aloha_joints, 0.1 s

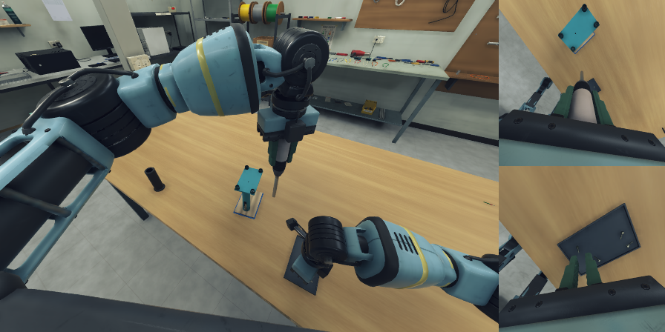R joints 74 38 -81 125 -123 94 33, 335 -132 48, 0 0 -100, 77 -63 0, 14. L joints 122 5 -81 79 -82 101 -82, 484 -32 338, 0 0 -100, 38 -93 0, 32. Torso joints 444. Base. Camera 174 9 601, 72 8 -69, 11 -99 0
[2.134, 0.085, -1.421, 1.373, -1.424, 1.767, -1.439, 0.29, 1.294, 0.670, -1.419, 2.188, -2.152, 1.640, 0.572, 0.13, 0.444, 0.000, 0.000, 0.000]

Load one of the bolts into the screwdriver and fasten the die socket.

[2.135, 0.085, -1.420, 1.373, -1.423, 1.768, -1.439, 0.20, 1.292, 0.662, -1.424, 2.195, -2.156, 1.645, 0.573, 0.13, 0.444, 0.000, 0.000, 0.000]
